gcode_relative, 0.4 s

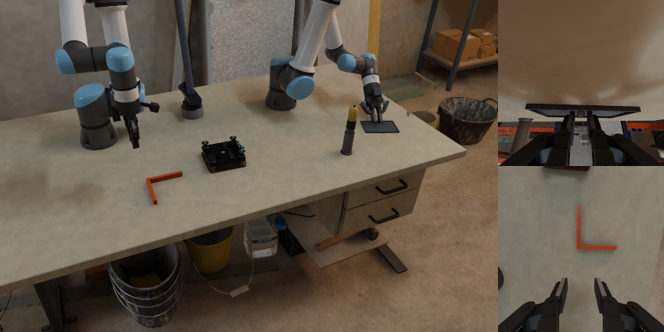R 431 -327 961, 0 0 -100, 100 0 0, 40. L 385 727 788, 73 -23 -64, 29 96 -1, 18. Camera 1672 -469 1715, -74 33 -59, 40 91 1

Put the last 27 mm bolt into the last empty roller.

T2 G91 G1 X-0.3 Y1.1 Z0.9
